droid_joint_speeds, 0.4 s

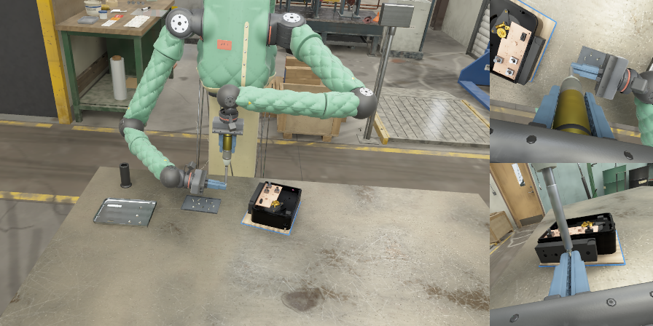R joints 13 27 -34 100 -72 56 -79, 642 6 98, 0 99 -12, 100 0 0, 2. L joints 72 33 -82 116 76 -95 81, 644 16 268, 0 0 -100, 0 -100 0, 34. Torso joints 796. Base. Camera 2036 102 1041, -86 -1 -51, -4 100 5

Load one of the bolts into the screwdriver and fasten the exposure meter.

[0.01, 0.01, 0.00, 0.03, 0.00, -0.01, 0.03, 0.95, 0.00, 0.00, 0.00, 0.00, 0.00, 0.00, 0.00, 0.99, 0.000, 0.000, 0.000, 0.000]
